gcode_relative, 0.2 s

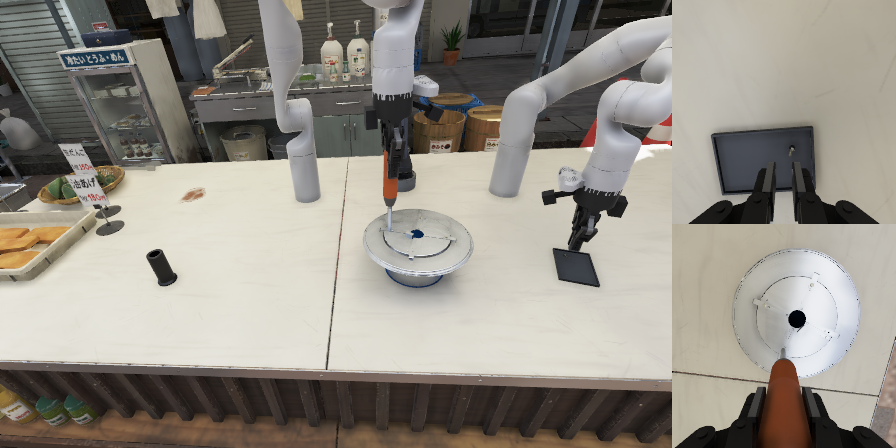R 406 -66 277, 1 0 -100, 99 13 1, 31. L 404 367 65, 1 0 -100, -93 38 -1, 14. Camera 1041 -112 574, -81 -11 -58, -8 99 -8

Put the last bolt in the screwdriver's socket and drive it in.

T1 G91 G1 X0.0 Y-0.1 Z0.0 A0.0 B0.0 C0.0 S21.7
T2 G91 G1 X0.0 Y-0.1 Z0.0
